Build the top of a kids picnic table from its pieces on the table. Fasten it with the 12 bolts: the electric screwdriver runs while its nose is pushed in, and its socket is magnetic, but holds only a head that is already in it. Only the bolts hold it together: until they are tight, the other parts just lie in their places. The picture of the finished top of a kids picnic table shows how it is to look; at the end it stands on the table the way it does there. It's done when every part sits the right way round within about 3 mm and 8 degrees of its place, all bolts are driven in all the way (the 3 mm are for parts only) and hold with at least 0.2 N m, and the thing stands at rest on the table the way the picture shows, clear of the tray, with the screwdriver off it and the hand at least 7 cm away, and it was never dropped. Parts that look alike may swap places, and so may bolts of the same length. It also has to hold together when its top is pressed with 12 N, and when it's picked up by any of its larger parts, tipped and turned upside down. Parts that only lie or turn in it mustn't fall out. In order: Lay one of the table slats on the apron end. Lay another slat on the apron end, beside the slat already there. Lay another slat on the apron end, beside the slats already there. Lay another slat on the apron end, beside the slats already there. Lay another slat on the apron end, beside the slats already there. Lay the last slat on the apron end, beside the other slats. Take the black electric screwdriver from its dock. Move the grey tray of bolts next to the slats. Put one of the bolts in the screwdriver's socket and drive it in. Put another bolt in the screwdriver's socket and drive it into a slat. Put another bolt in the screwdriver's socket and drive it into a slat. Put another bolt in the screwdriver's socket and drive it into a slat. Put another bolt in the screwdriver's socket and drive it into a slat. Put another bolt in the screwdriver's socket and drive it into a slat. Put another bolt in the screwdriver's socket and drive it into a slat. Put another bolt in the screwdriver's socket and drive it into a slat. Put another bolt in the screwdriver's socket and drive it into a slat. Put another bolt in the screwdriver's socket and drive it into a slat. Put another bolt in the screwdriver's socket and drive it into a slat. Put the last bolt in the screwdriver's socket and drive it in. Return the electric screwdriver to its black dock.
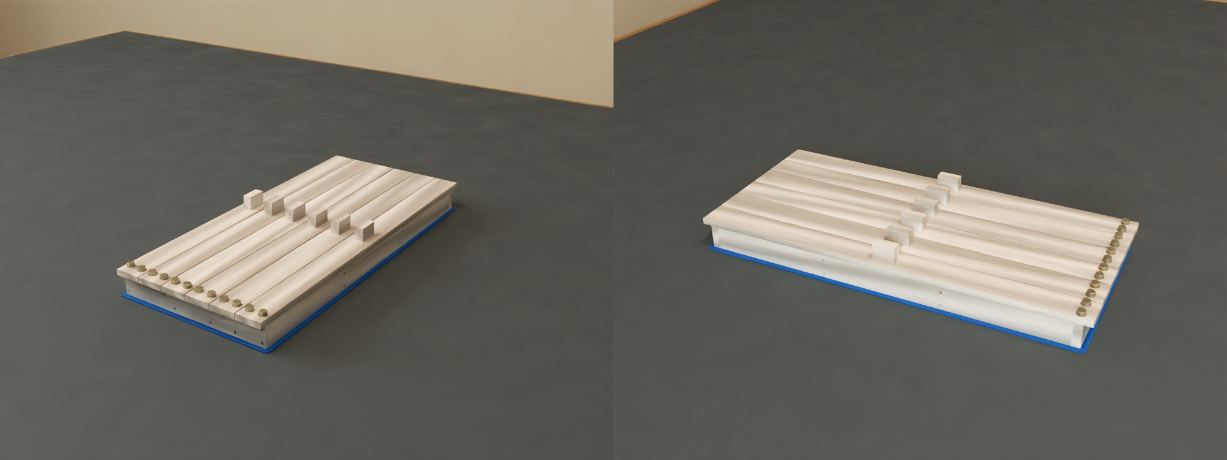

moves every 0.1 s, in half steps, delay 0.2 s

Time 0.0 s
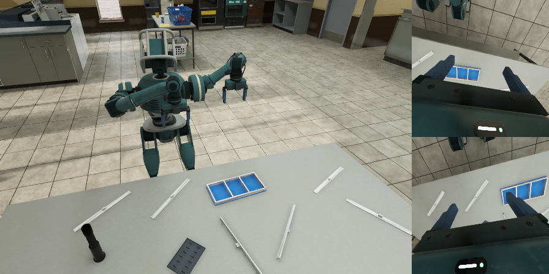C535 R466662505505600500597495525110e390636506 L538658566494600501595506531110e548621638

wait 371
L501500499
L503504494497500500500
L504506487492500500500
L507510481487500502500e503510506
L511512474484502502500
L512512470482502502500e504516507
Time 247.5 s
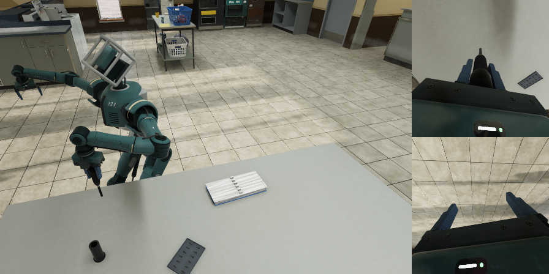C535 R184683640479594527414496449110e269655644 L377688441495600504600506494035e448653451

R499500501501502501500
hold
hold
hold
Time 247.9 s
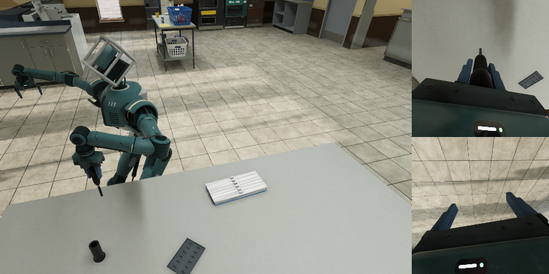C535 R183682642478593528413494451110e268655643 L377688441494600503600506494035e448653451

B499500503
B498501511
B496503524
R500498500 L501498499 B493505537
B491506549
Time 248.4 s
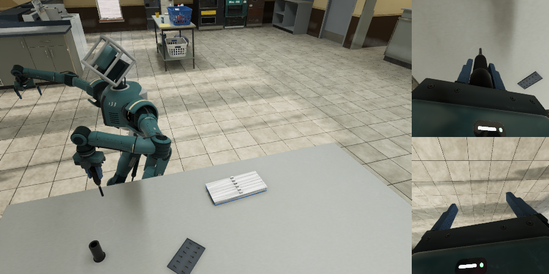C535 R182683639478593528414494450110e268655642 L379688442495600503600506495035e450653452

B489507559
B488508566
B486509572
B485509577
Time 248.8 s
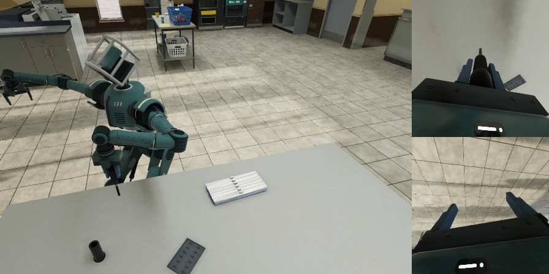C535 R179682613474593525421494439110e263655627 L400688443494600503599506509035e469653463

B485509579
B486509578
B486509575
B487509570
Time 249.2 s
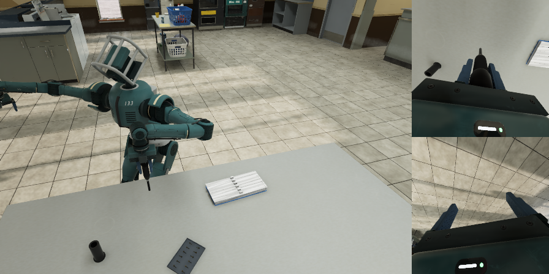C535 R181682569469593518437494423110e260655601 L435688452493600501595506531035e498653487

B488508564
B490506555
B492505545
B494504533
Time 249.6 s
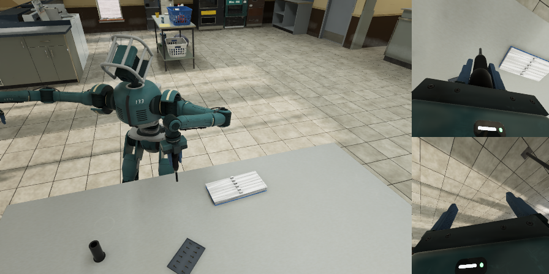C535 R192682528466593512454494411110e263655577 L465688467493600500587506550035e519653514

B496503520
B498501510
B500502509
B500504517
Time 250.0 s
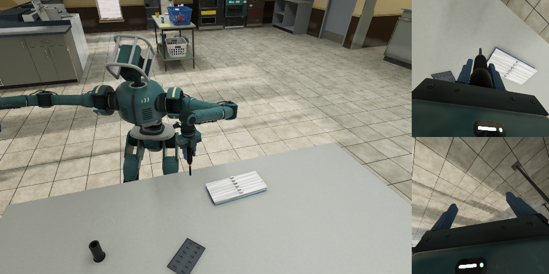C535 R201682510465593508464494407110e266655565 L478688477493600499581506558035e527653530

B500507531
B500509544
B499511555
B499513563
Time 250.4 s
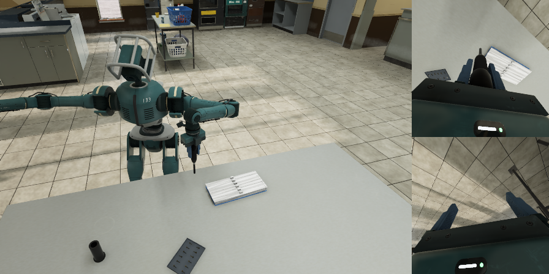C535 R206683499465593506468494405110e268655558 L484688481494600499578506562035e531653536

B499515570
B499516575
B498517578
B498517578
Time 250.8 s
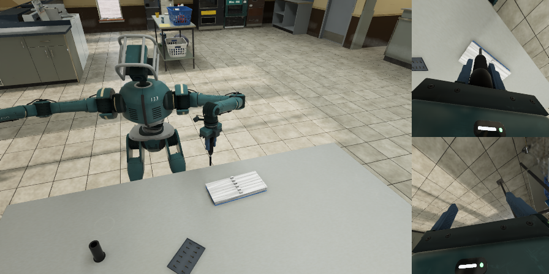C535 R229682466464593500486494401110e280655535 L506688498494600498565506575035e542653560

B498516577
B499515573
B499514568
B499513560
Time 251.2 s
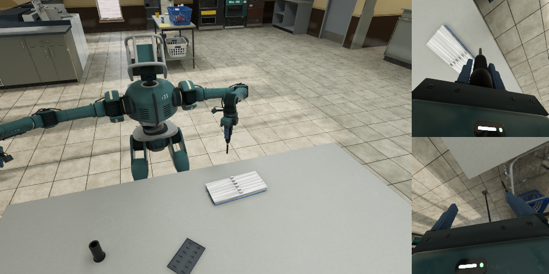C535 R267682430465593492509494401110e301655509 L529688525494600496546506588035e550653594

B499511551
B500508540
B500506528
B500503515
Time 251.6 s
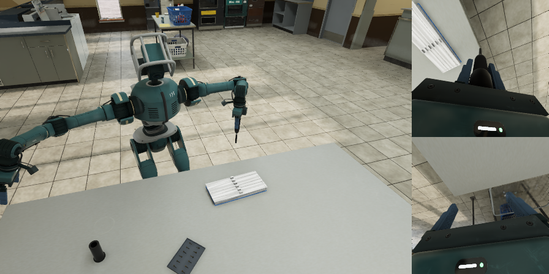C535 R302682408467593486527495404110e321655492 L543689549495600495530506595035e551653620

B500501507
B502501511
B504503523
B506506537
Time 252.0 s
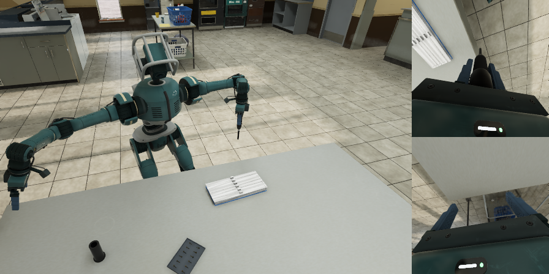C535 R313682403468593484532494405110e328655487 L546688557495600495524506597035e550653629

B508507548
B510508558
B511509566
B512511573
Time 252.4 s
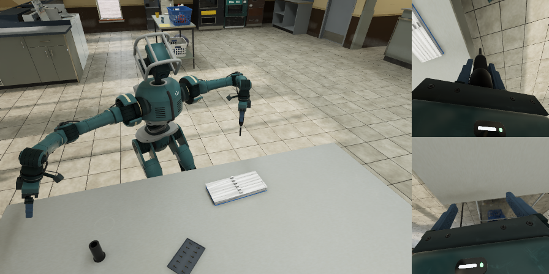C535 R334682393470593481541494409110e340655478 L551688568496600495515506599035e548653640

B513511577
B513511579
B513511578
B512511576
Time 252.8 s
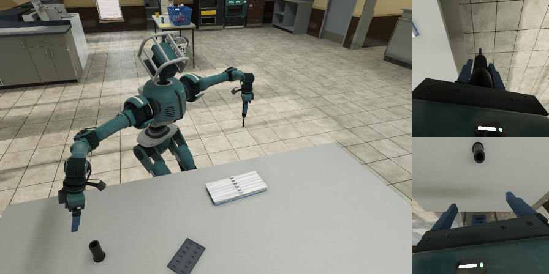C535 R383682377475593475559494420110e371655462 L558688595497600494494506600035e540653664

B512511571
B511510565
B509508556
B507506547
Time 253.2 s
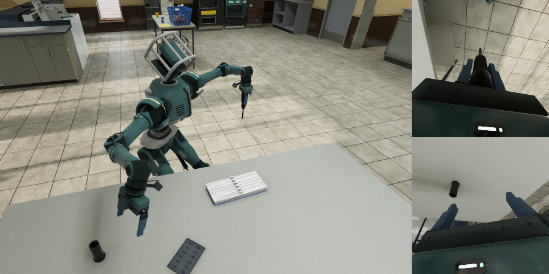C535 R438682373481593470576495435110e407655453 L560688624499600493472506596035e527653688

B506504535
B504503523
B502501510
hold
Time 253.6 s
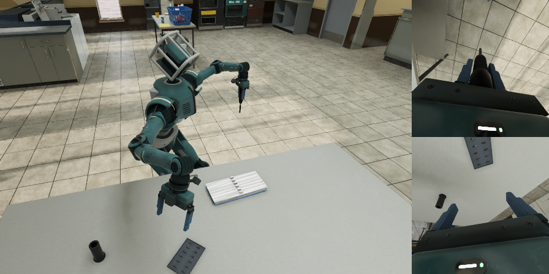C535 R472682377485593467584495446110e430655451 L558688642500600493458506591035e516653701

hold
hold
hold
hold
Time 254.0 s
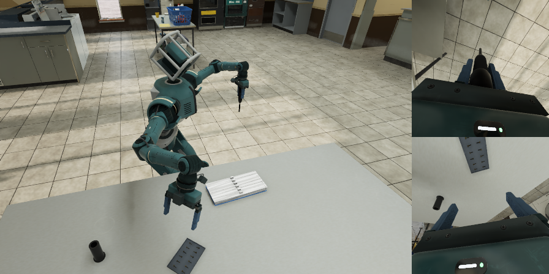C535 R476683377486593467585494448110e433655451 L557688644500600493457506590035e514653702

hold
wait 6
R500504500
R500514500
R500528500
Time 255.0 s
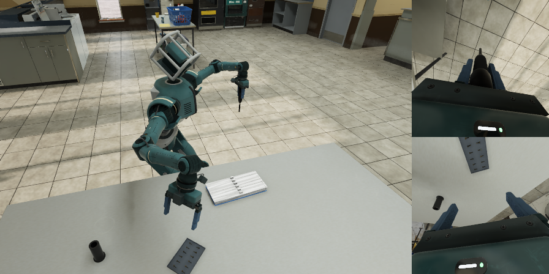C535 R476682377486593467585494448110e433655451 L557688644500600493457506590035e514653702

R500550500
R500572500
R499588499
R499596499
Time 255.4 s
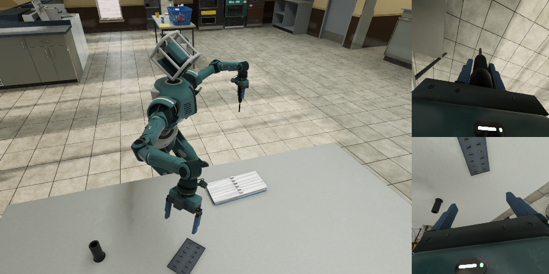C535 R476690377486593467585494448110e432656451 L557688644500600493457506590035e514653702

R500600500
R500600500
R500598500
R500594500
